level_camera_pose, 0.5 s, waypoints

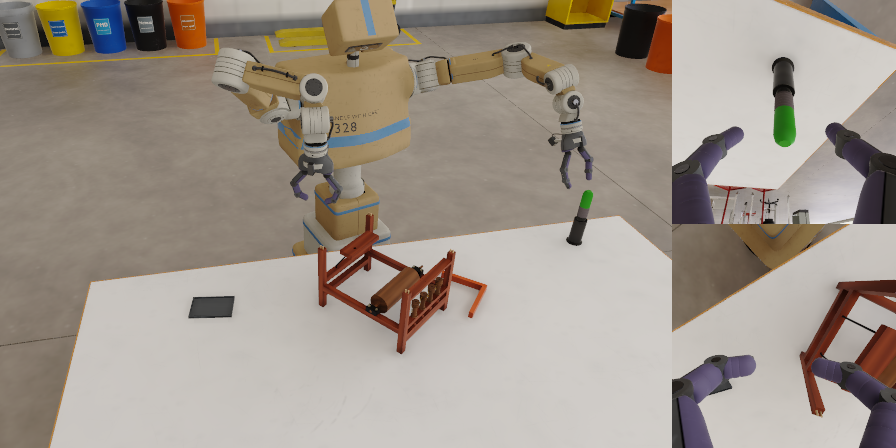R -48 760 1218, 0 100 0, 95 0 -32, 46, tips 0 -32 130, 0 31 131. L 742 802 1420, 23 90 -37, 85 0 53, 77, tips 0 48 146, 0 -46 147. Base. Camera 1006, 0 56 83, 100 -1 0
R488690554500600500595500468046t500500500i500500500 L685700605523590463585500553077t500500500i500500500 B500500500

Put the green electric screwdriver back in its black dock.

R488690554501600501595500468046 L685699606523591465585499553080t500501500i500499500
